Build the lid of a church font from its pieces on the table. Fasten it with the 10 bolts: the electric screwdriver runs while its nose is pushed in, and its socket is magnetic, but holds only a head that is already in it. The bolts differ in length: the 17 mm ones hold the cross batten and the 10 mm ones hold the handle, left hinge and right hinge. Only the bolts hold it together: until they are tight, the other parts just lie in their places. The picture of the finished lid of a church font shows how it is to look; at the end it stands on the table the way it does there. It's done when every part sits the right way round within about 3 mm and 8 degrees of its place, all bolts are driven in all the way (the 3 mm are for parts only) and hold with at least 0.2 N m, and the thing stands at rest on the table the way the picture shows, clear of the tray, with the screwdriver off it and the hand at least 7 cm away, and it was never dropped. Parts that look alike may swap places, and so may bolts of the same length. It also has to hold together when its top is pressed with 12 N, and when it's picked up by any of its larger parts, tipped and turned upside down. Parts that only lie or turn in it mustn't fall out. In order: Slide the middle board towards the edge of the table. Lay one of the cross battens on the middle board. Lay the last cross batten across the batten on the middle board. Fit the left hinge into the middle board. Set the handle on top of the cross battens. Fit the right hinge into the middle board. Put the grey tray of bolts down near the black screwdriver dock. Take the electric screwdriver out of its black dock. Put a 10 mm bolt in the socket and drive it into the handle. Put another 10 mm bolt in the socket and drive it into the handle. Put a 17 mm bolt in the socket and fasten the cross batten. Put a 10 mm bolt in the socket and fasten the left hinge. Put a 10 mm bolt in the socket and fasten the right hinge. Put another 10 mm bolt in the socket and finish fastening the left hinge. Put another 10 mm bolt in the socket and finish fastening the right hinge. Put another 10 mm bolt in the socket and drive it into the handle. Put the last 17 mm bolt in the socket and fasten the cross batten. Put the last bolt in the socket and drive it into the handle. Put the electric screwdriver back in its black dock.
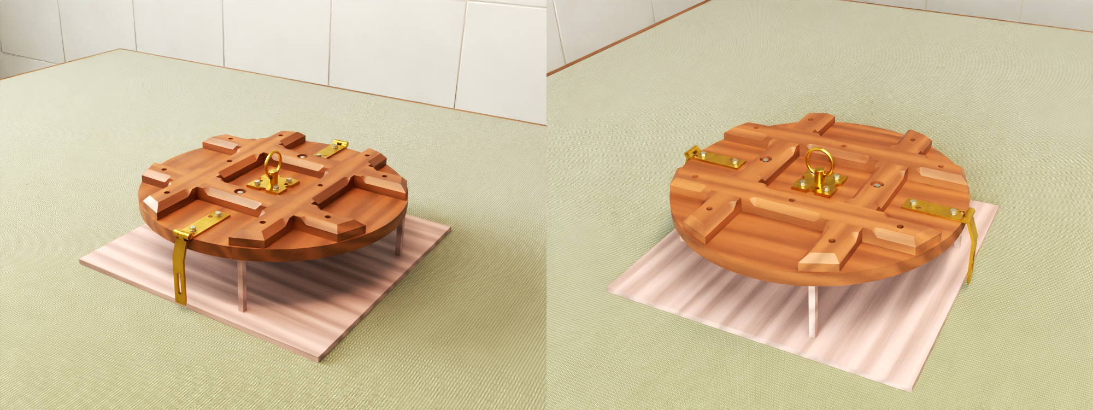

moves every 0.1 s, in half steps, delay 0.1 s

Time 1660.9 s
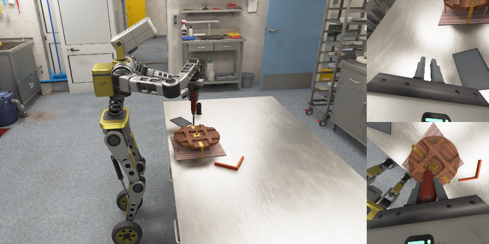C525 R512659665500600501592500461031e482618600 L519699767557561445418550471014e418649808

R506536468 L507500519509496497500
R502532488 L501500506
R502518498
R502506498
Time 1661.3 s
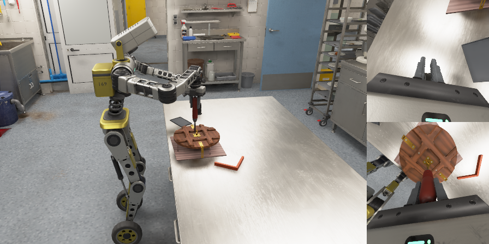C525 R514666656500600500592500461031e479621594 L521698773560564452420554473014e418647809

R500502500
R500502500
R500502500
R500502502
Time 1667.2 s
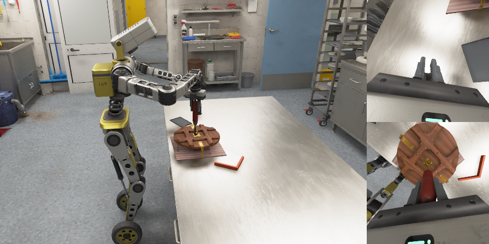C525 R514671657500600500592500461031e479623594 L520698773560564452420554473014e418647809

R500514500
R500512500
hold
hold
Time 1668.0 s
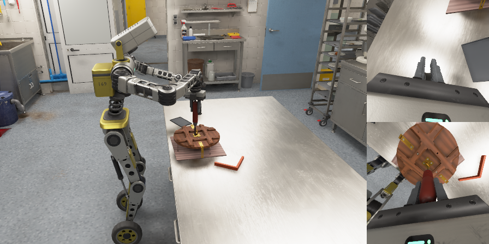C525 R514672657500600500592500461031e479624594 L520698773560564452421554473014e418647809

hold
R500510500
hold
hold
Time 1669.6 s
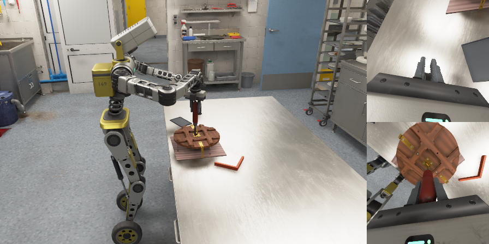C525 R514672657500600500592500461031e478624594 L520698773560564452421554473014e418647809

hold
hold
hold
hold
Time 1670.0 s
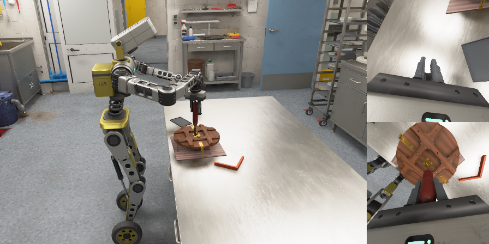C525 R514672657500600500592500461031e478624594 L520698773560564452421554473014e418647809

R500510500
hold
hold
hold
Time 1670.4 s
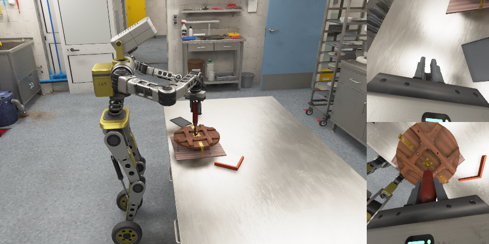C525 R514673657500600500592500461031e478624594 L520698773560564452421554473014e418647809

hold
hold
hold
hold
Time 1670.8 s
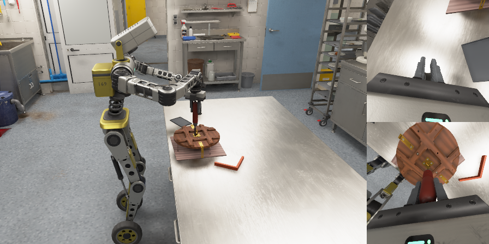C525 R514673657500600500592500461031e478624594 L520698773560564452421554473014e418647809

hold
hold
hold
hold
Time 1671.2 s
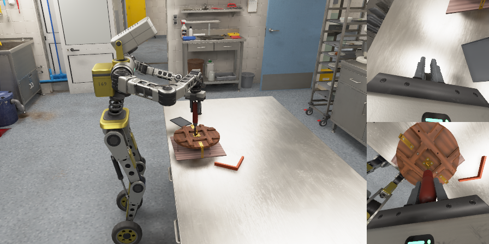C525 R514673657500600500592500461031e478624594 L520698773560564452421554473014e418647809

hold
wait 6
R500504500
R500500500
R500494500
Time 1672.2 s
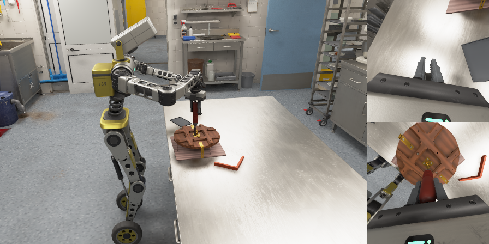C525 R514672657500600500592500461031e478624594 L520698773560564452421554473014e418647809

R500480502
R500462502
R502440502
R502426500
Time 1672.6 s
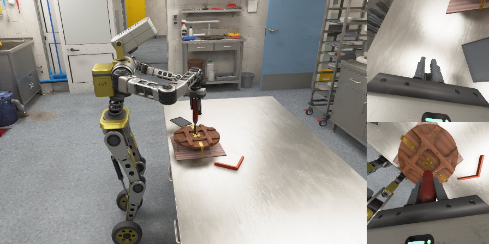C525 R514667657500600500592500461031e479622594 L521698773560564452420554473014e418647809

R502428498
R500446500
R498470500
hold
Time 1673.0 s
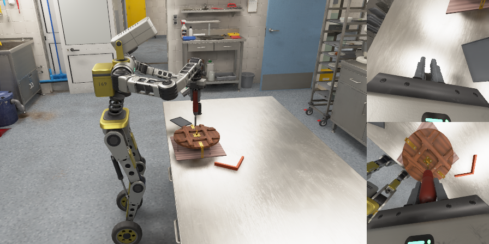C525 R515654657500600500592500461031e480617596 L520698773560564452420554473014e418647809

R500496500
R500498500
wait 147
B500500501
R501498504 L497500504500498500500 B500500507
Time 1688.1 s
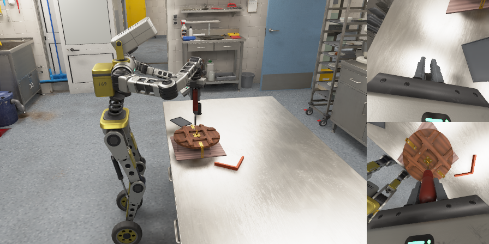C525 R514653657500600500592500461031e480616596 L520698773560564452420554473014e418647809

R504498513500496500500 L489500514500496500500 B500500516
R505498525500494500500 L481500527500494500500 B500500526
R506498534500492500500 L475500534500492500500 B500500535
R504498536500492500500e512490529 L472500533500492500500 B500500544
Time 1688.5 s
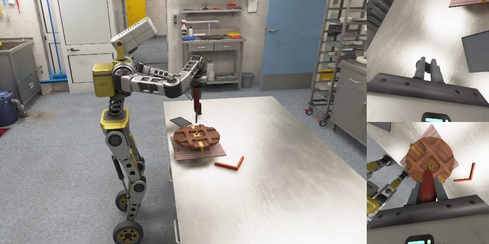C525 R517654667500600500595500469031e485616602 L512698783564564458423554466014e410645811

R501496535500492500500 L472500530500492500500 B500500552
R501496534501492498500 L471500529500492500500 B500500559
R501498530501492498500 L470500526500494500500 B500500565
R499498525500494500500 L473500520501494498500 B500500570
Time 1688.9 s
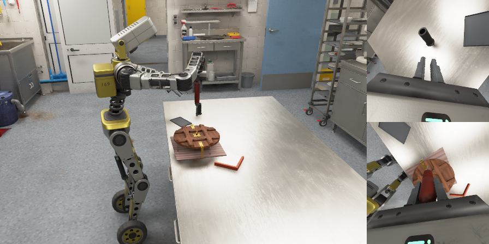C525 R518654694500600500600500491031e498615623 L488699806572565474433554450014e385641813

R496498524500494500500 L476500515500494500500 B500500575
R496498521 L479500514 B500500579
R494496518500496500500 L482500510500496500500 B500500581
R495496511 L487502505 B500500581
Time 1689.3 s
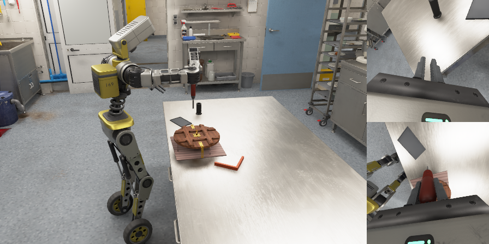C525 R512654727500600500599500517031e510615652 L453698827576565493448554434014e352637807

R496498505 L492500501 B500500581
B500500580
L501500499 B500500578
R502498496 L507500499 B500500575
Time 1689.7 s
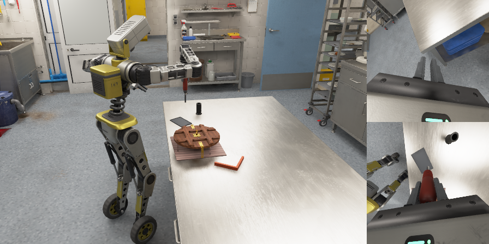C525 R498654754500600500591500541031e514615682 L416699836575564513467554423014e323636793

R505498491500502500500 L512500498500502500500 B500500570
R511498487 L519500499500504500500 B500500564
R514498484500504500500 L525498498500504500500 B500500557
R515498482500506500500 L529498502500506500500 B500500550
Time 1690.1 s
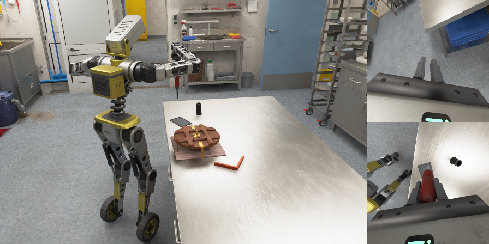C525 R483654772500600500581500558031e513615706 L388699837572564527482554418014e304637775

R519496479500508500500 L532500501500506500500 B500500542
R521496479500508500500 L537500503500506500500 B500500534
R524498479500506500500 L538500503500508500500 B500500524
R525498477500508500500 L541500505500508500500 B500500515
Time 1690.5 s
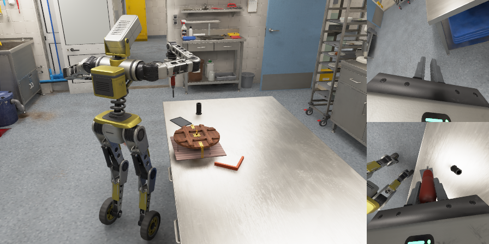C525 R477653778500600500577500563031e513615717 L377698836570564532488554417014e296641765

R527498475500508500500 L545500504500508500500
R525498476500508500500 L542498503500508500500
R521498482500506500500 L533500503500506500500
R511498489500504500500 L520500501
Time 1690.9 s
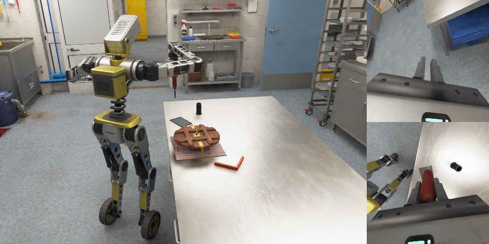C525 R481653774500600500580500560031e516616714 L384698837571564528484554417014e300646766

R504498494 L509500501500502500500
hold
hold
hold
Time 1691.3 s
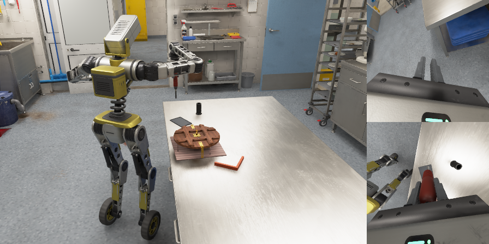C525 R482654773500600500581500559031e517616712 L386698837571564528483554418014e302647768

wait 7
E493498
E471489
E439476
E409463
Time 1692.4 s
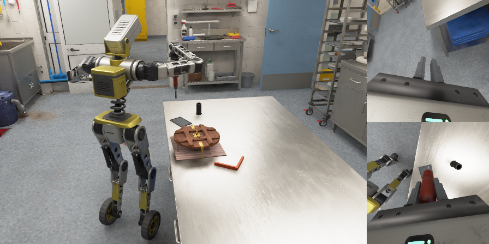C525 R482654773500600500581500559031e517616712 L385699837571564528483554418014e302647768

E393457
E398459
E422469
hold
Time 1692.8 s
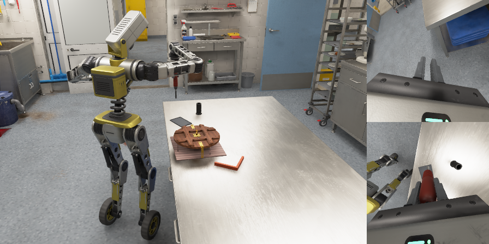C525 R482654773500600500581500559031e517616712 L386698837571564528483554418014e302647768

hold
hold
hold
hold
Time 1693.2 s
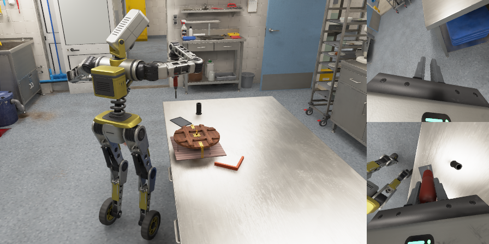C525 R482654773500600500581500559031e517616712 L386698837571564528483554418014e302647768

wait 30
R504498501
R515500506
R534506511
R556512518
R576516524
